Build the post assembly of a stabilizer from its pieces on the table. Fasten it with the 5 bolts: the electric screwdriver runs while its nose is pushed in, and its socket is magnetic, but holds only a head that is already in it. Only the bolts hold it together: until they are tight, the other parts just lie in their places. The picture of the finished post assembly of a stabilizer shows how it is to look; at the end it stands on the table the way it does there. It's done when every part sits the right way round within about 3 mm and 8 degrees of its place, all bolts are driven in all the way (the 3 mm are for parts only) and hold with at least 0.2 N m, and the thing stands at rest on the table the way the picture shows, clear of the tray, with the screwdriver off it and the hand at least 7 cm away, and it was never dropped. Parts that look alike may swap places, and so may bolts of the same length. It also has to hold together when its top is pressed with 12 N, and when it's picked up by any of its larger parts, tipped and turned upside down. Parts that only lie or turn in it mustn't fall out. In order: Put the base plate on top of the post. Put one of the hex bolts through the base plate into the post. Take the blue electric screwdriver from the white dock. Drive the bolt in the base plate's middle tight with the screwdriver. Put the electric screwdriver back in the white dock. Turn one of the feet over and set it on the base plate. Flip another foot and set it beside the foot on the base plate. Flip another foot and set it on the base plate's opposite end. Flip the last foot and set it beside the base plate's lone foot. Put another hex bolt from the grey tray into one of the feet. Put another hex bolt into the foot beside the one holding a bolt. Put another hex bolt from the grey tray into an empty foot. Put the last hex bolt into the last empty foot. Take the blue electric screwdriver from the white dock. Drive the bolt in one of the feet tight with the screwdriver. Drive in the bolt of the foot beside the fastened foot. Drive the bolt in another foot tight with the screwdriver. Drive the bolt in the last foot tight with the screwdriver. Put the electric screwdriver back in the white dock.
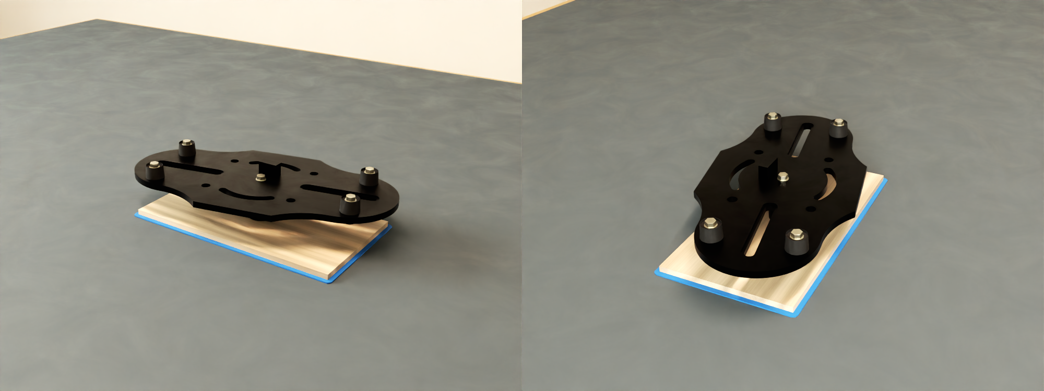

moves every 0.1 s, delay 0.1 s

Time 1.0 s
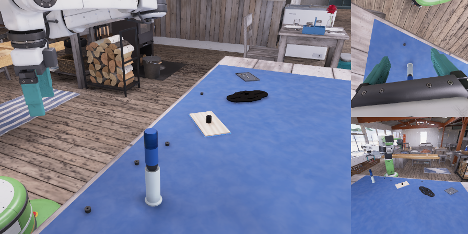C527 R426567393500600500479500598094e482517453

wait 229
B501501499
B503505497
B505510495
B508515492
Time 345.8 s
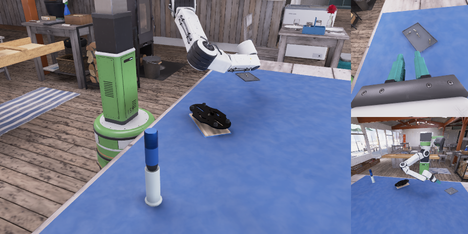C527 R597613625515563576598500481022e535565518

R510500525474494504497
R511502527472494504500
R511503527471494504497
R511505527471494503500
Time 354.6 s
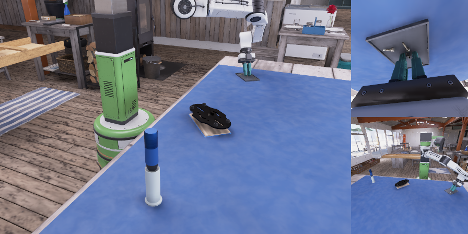C527 R614639658506587450599500512011e602540621

hold
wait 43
R499499499
R499497499
R500493498
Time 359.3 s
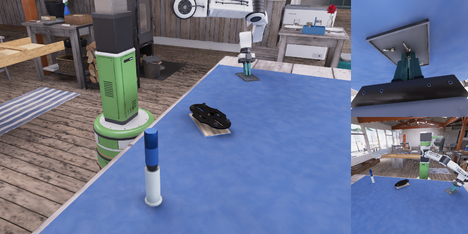C527 R614638658506587450599500512008e602540620

R499489495501501500500
R498485490502502500500
R497481484503502501500
R495478476505503501500
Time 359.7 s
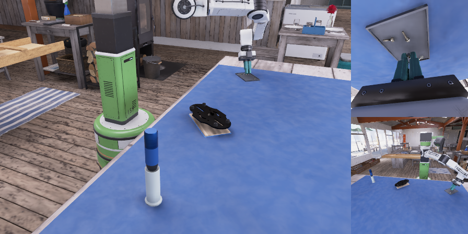C527 R613634655506588452599500511008e602536617

R493477469506504501500
R492477461507506501500
R491479456507506501500
R489483451507506500500
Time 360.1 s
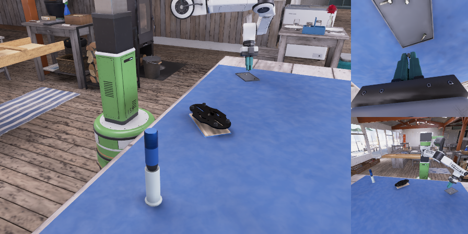C527 R610624641502592460600500504008e603527599

R486486450508506500500
R484489449508506500500
R482491449508506500500
R480492451508506500500
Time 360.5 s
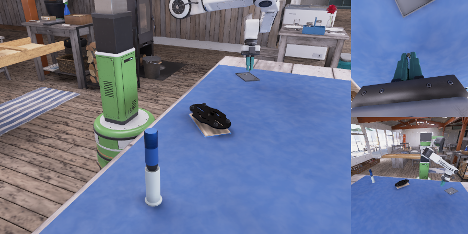C527 R605619620500596471600499496008e597518572

R478492451508506500500
R476494452508506500500
R475495451508506499500
R475496452508506499500
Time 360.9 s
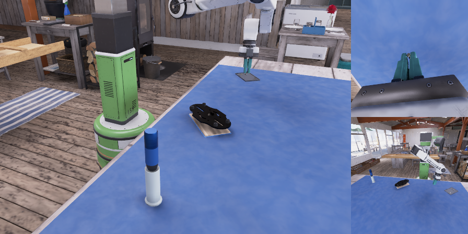C527 R594616597498599484599500486008e577511541

R474496451508506499500e436499445
R473497452508506499500e427506447
R471497452508507499500
R470498453507506498500
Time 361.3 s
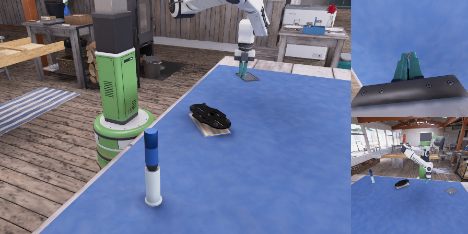C527 R582614577499600496597500477008e548510520

R469498453507506498500
R466499456508506498500e415500482
R464499458508506498500e408512487
R464501459508506498500
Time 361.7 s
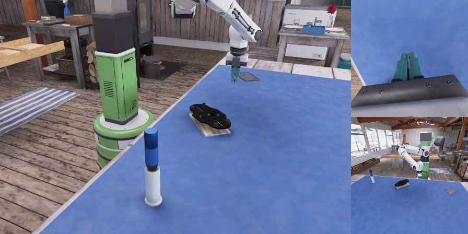C527 R570614561502600506595500470008e522509513

R464502459508506497500
R463504460507506497500
R461506461507506497500
R460508462507506497500
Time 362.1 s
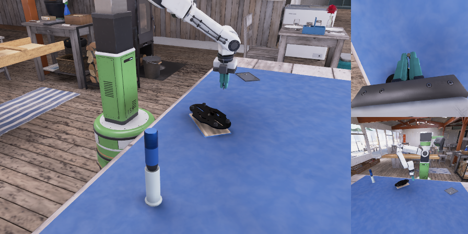C527 R555615544507598517592500462008e487513514

R460509465507506497500
R463509470507505497500
R468509476506505497500
R474509481504504498500
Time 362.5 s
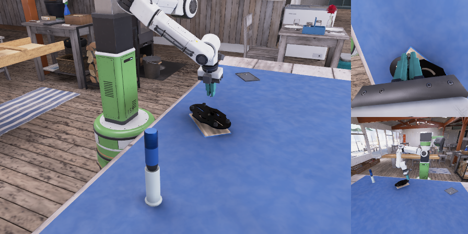C527 R538619529514595527588500453008e459522525

R479509487503503499500
R486508492502502499500
R491506496
R496503499
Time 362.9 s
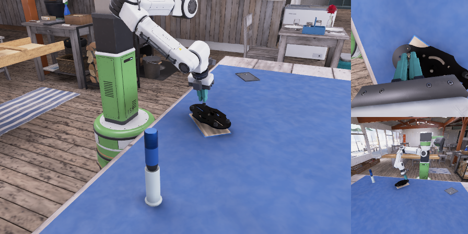C527 R532622525517594530587500451008e454525529

R499501500500500500500
hold
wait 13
R500500501
R502500503501500500500
